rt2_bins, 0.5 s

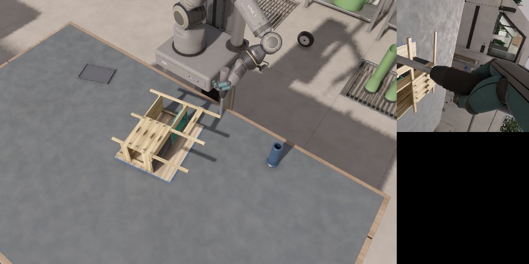R 284 292 306, 26 -75 -60, 94 33 -1, 0, tips 13 40 102, 17 48 103, 4 37 103. Base. Camera 972 724 1138, -48 -35 -81, -60 80 1

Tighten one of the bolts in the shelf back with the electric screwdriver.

0 117 77 127 128 128 76 255 128 128 128 128 127 128 128 128 128 128 128 128
